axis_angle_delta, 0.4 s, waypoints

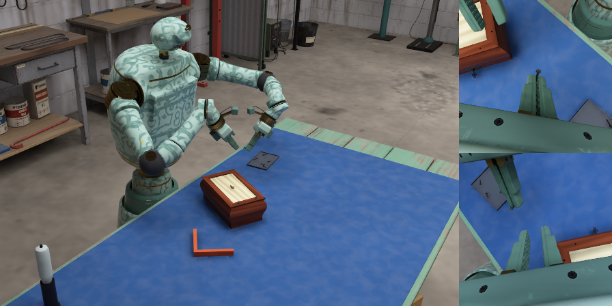R 441 3 187, 29 51 -81, 87 -50 0, 18. L 457 92 142, -30 -50 -81, -57 78 -27, 2. Base. Camera 1428 -1550 1087, -48 75 -45, 83 55 2

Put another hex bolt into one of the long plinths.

right position: 0.1 0.4 -0.5; rotation: 0.01 0.33 0.94 0.1
left position: 0.4 -4.6 0.1; rotation: 0.02 0.69 0.72 24.4; gripper: 0.4
base: 0.0 0.0 0.0
